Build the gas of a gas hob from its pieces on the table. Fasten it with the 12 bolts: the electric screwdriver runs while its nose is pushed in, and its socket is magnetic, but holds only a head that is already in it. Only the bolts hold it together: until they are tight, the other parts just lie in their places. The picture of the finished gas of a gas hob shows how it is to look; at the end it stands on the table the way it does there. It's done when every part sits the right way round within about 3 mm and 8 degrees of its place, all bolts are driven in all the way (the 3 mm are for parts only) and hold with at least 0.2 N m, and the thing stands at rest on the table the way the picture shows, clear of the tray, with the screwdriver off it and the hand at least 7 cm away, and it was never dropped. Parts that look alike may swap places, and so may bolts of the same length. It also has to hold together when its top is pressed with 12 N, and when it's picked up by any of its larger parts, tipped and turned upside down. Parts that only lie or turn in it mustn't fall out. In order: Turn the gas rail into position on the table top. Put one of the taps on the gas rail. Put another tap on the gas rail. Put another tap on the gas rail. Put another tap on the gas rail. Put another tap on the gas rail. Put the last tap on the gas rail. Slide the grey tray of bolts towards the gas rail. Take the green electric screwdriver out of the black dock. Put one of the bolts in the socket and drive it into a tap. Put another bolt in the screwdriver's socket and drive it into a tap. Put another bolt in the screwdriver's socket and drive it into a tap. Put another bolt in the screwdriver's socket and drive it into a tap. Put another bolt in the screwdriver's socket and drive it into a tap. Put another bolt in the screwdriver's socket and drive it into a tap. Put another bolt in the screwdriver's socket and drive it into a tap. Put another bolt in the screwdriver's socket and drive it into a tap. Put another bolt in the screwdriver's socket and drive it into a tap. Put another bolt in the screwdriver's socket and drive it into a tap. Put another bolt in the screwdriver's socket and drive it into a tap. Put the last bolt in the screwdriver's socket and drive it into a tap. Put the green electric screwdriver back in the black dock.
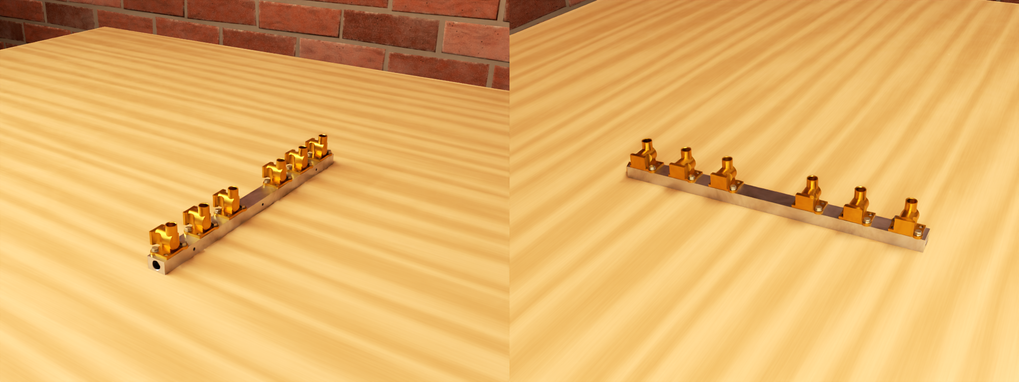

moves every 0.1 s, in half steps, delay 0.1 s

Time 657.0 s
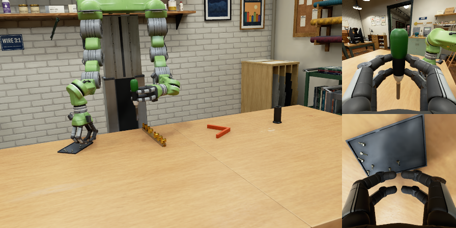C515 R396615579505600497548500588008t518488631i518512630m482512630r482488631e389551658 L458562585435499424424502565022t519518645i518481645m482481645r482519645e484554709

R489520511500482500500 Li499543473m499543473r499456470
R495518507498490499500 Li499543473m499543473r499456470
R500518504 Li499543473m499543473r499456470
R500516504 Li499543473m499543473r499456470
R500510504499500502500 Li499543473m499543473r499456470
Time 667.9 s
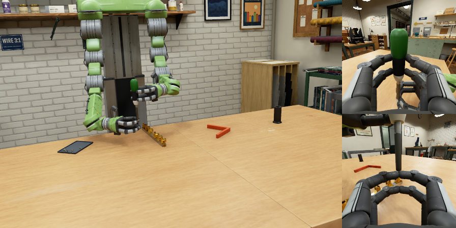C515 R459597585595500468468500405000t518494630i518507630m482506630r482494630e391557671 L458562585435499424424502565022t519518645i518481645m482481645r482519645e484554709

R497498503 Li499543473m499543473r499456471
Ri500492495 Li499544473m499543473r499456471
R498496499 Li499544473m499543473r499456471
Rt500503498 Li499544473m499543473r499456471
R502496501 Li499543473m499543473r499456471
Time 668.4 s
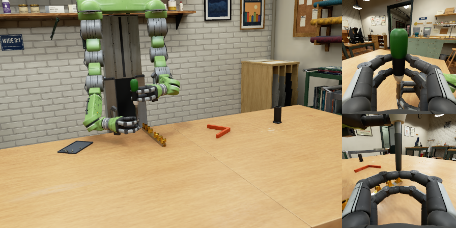C515 R459597585595500468468500405000t518493630i518507630m482506630r482494630e391557671 L458562586435499424424501565022t519518645i518481645m482481645r482519645e484554709

Li499543473m499543473r499456471
Li499543473m499543473r499456471
Li499543473m499543473r499456471
Li499543473m499543473r499456471
Li499543473m499543473r499456471
Li499543473m499543473r499456471
Li499543473m499543473r499456471
Li499543473m499543473r499456471
Li499543473m499543473r499456471
Li499543473m499543473r499456471
Li499543473m499543473r499456471
R499496502t500505498i500490494m500489494r500511494 Li499543473m499543473r499456471
R499494502t500511493i500482486m500481486r500519486 Li499543473m499543473r499456471
R499490502t500517487i500474477m500473477r500527476 Li499543473m499543473r499456471
R499486502t501518486i500473475m500473476r500527475 Li499543473m499543473r499456471
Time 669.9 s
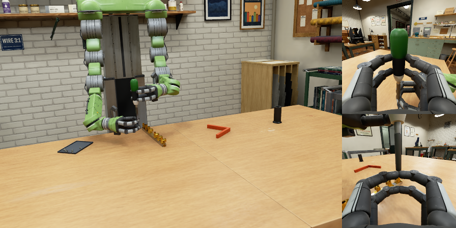C515 R459597585595500468468500405000t518494630i518507630m482505630r482495630e391557671 L458562585435499424424502565022t519518645i518481645m482481645r482519645e484554709

R499486502m500472476r500528476 Li499543473m499543473r499456471
Li499544473m499543473r499456471
L500504504500500500500i499544473m499543474r499456471
Li499544473m499543474r499456471
Li499543473m499543473r499456471
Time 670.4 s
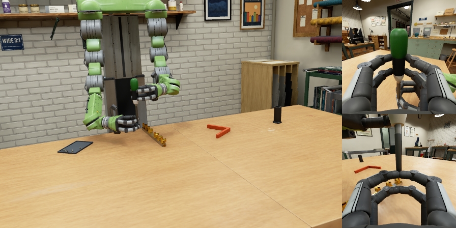C515 R459595585595500468468500405000t519494630i518507630m482505630r482495630e391557672 L458561585435499424424501565022t519518645i518481645m482481645r482519645e484554709

R499496502t499517487 Li499543473m499543473r499456470
R499498504 Li499543474m499543474r499456471
R499500504 Li499543474m499543474r499456471
Li499544473m499543473r499456471
R499500502 Li499544473m499543473r499456471
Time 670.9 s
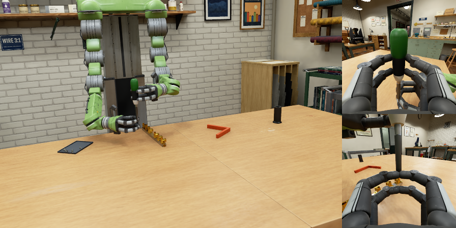C515 R459596585595500468468500405000t518494630i518507630m482505630r482495630e391557671 L458561586435499424424501565022t519518645i518481645m482481645r482519645e484554709

R499498502i500472474 Li499544473m499543473r499456471
Li499543473m499543473r499456471
Li499543473m499543473r499456471
Li499543473m499543473r499456471
Li499543473m499543473r499456471
Li499544473m499543473r499456471
Li499544473m499543473r499456471
Rt500513491i500479483m500479484r500521484 Li499543473m499543473r499456471
Rt500504498i500493496m500493496r500507496 Li499543473m499543473r499456471
Rt500499500i500501500m500500501r500500501 Li499543473m499543473r499456471
Rt500498500m500501500r500499500 Li499544473m499543473r499456471
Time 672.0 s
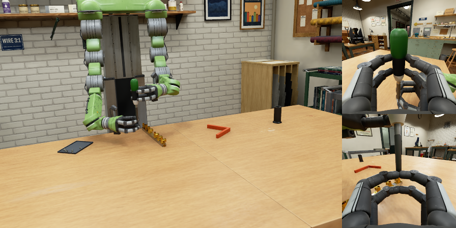C515 R459596585595500468468500405000t518494630i518507630m482505630r482495630e391557671 L458562586435499424424501565022t519518645i518481645m482481645r482519645e484554709

Rt500498500i500502500m500501500r500499500 Li499543473m499543473r499456471
Rt500497500i500503500m500502499r500499499 Li499543473m499543473r499456471
Rt500493500i500507500m500506499r500494499 Li499543473m499543473r499456471
Rt500490500i500511500m500508499r500492499 Li499543473m499543473r499456471
Rt500494500i500511500m500507500 Li499543473m499543473r499456471
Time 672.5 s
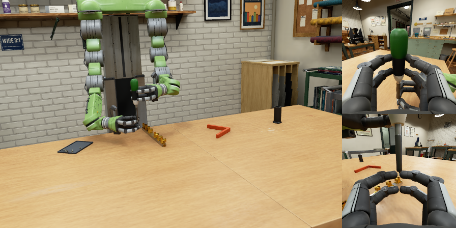C515 R459596585595499468468499405010t518486630i518513630m482511630r482489630e391557671 L458562586435499424424502565022t519518645i518481645m482481645r482519645e484554709

Ri500506501 Li499543473m499543473r499456471
R500502504i500500501r500498501 Li499543473m499543473r499456471
Li499543473m499543473r499456471
R499502504t500497500i500501500m500504500r500496500 Li499543473m499543473r499456471
R495512507t500493501i500505500m500508501r500493500 Li499543473m499543473r499456471
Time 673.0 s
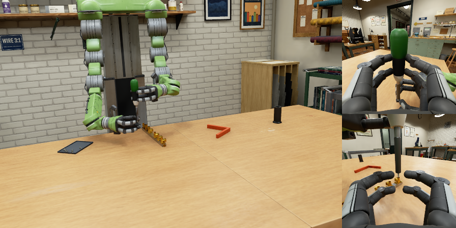C515 R459596585595500468468499405017t518484630i518517631m482515630r482484631e391557671 L458562586435499424424502565022t519518645i518481645m482481645r482519645e484554709

R491522507t500497501i500502500m500503501r500497500 Li499543473m499543473r499456471
R489524506t500494500i500506500m500507500r500493500 Li499543473m499543473r499456471
R490520505t500493500i500507500m500508500r500492500 Li499543473m499543473r499456471
R495510502i500507500m500507500 Li499543473m499543473r499456471
Li499543473m499543473r499456471
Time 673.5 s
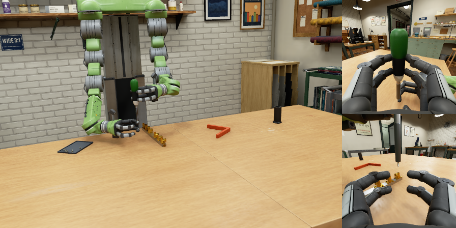C515 R457601586595500468468500405035t518474631i518525631m482525631r482475631e390558669 L458562586435499424424502565022t519518645i518481645m482481645r482519645e484554709

R501498503 Li499543473m499543473r499456471
Li499543473m499543473r499456471
Li499543473m499543473r499456471
Li499543473m499543473r499456471
Li499543473m499543473r499456471
Li499543473m499543473r499456471
Li499543473m499543473r499456471
Li499543473m499543473r499456471
Li499543473m499543473r499456471
Li499543473m499543473r499456471
Li499543473m499543473r499456471
Li499543473m499543473r499456471
Li499543473m499543473r499456471
Li499543473m499543473r499456471
Li499543473m499543473r499456471
Li499543473m499543473r499456471
Li499543473m499543473r499456471
Lt500469482i499543473m499543473r499456471
Li499543473m499543473r499456471
Li499543473m499543473r499456471
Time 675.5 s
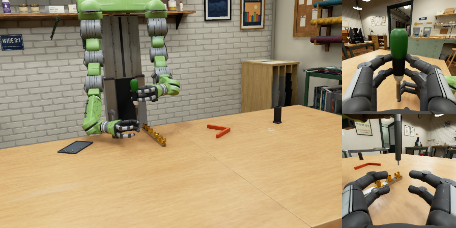C515 R457601586595500468468500405040t518472631i518528631m482528631r482472631e390558669 L458562586435499424424502565022t519518645i518480645m482481645r482519645e484554709

Lt500469483i499544473m499543473r499456471
Li499544473m499543473r499456471
Li499544473m499543473r499456471
Li499544473m499543473r499456471
Li499544473m499543473r499456471
Li499544473m499543473r499456471
Li499544473m499543473r499456471
Li499544473m499543473r499456471
Li499544473m499543473r499456471
Li499544473m499543473r499456471
Li499544473m499543473r499456471
Li499544473m499543473r499456471
Li499544473m499543473r499456471
Li499544473m499543473r499456471
Li499544473m499543473r499456471
Li499544473m499543473r499456471
Li499544473m499543473r499456471
Li499544473m499543473r499456471
Li499544473m499543473r499456471
Li499544473m499543473r499456471
Li499544473m499543473r499456471
R499498504 L500498504i499544473m499543473r499456471
R491498507 L508500514502504501500i499544473m499543473r499456471
R481498510 L516502525501508503500i499544473m499543473r499456471
R474498511 L523506541503512503500i499544473m499543473r499456471
R472498511499500502500t500502500i500499500m500499500 L528512554505518504500i499544473m499543473r499456471e513494510
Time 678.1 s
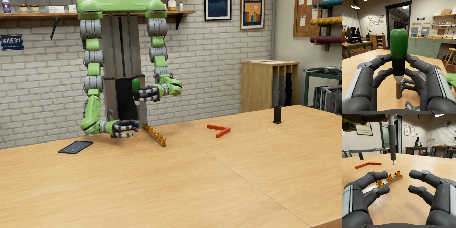C515 R454601587595500468468499405040t518472631i518528631m482528631r482472631e390558670 L460563589432499427427500568022t519518645i518480645m482481645r482518645e485554710

R474498507490496509500i500498500r500502500e492498503 L535514563507522505500i499544473m499543473r499456471
R475498499478494519500t500504500i500497500m500497500r500503500 L540516569507524505500i499544473m499543473r499456471
R472498494461488534500t500504500i500495500m500495500r500505500 L541518572509524505500i499544473m499543473r499456471
R465496491450484547500t500501499i500496499m500497499r500503499 L542514568507522505500i499544473m499543473r499456471
R457498490440480554500t500507496i500487494m500487494r500513494 L535524554505520504500i499544473m499543473r499456471
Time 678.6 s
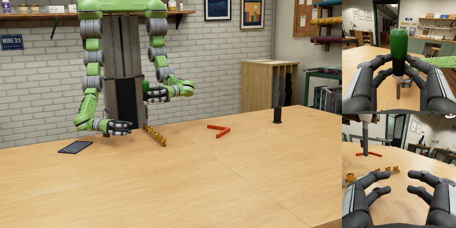C515 R446602586595515474479469407031t518476631i518523631m482524631r482476631e386558672 L471568608419501442442492581022t519518645i518480645m482481645r482518645e489554714

R452500490438478555500t500511494i500482490m500482490r500518490 L525534540503516503500i499544473m499543473r499456471
R452498490435474556500t500516492i500476486m500476486r500524486 L513542522i499544473m499543473r499456471
R454496486435470556500t500514494i500481490m500481490r500519490 L505544510502504501500i499544473m499543473r499456471
R454500486440464556500t500511497i500487496m500487496r500513496 L501538503i499544473m499543473r499456471
R456504487443460553500t500510498i500490498m500487496r500513497 L502526501i499544473m499543473r499456471
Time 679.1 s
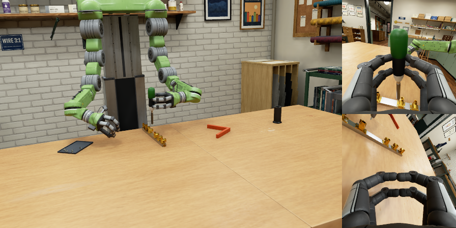C515 R434603583587544478522426437000t518490624i518503621m482506622r482493622e385557672 L474577614414500448448489585022t519518645i518480645m482481645r482518645e492554711

R455502489446456552500t500512496i500487495m500484493r500516494 Li499544473m499543473r499456471
R457500490451454549500i500486493m500484492 L499502502i499544473m499543473r499456471
R459498490455450549500t500495504i500508505m500506505r500494505 Li499544473m499543473r499456471
R461498489458446548500i500508505 Li499544473m499543473r499456471
R458498488460440547500 Li499544473m499543473r499456471
